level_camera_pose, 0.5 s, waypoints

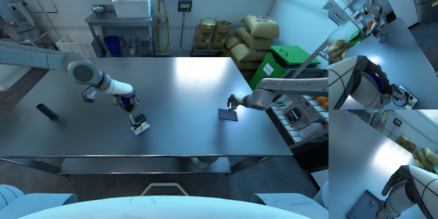R 406 600 474, -5 100 3, 9 -2 100, 4, tips 17 36 122, 19 65 124, 7 47 80, -11 43 72. L -165 433 347, -9 100 0, -94 -8 -34, 20, tips 16 -33 133, 27 -70 135, 6 -68 134, -12 -46 60. Base. Head 0 52. Camera 652, 0 79 61, 100 0 0
R601650368495600503509498600004t500500500i500500500m500500500r500500500 L459608337491600500406492466020t500500500i500500500m500500500r500500500 B500500500 E500500

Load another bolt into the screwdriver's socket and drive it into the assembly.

Rm500500499 L459608337492600500406492466005t493464484i496519493m499516492
